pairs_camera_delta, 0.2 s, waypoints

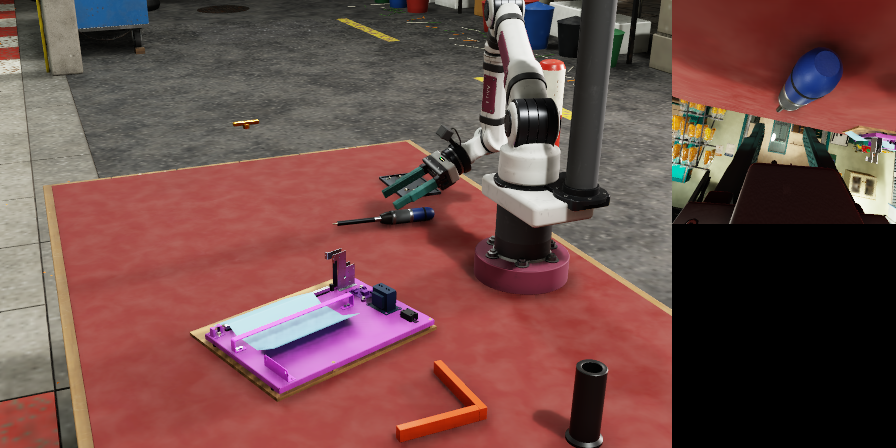R 121 -55 1780, -85 51 -9, 36 46 -81, 46. Camera 1456, -2 -92 -38

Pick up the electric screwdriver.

position x=+8 y=+6 z=+2 rotation rx=-4.3 ry=+6.9 rz=-0.8
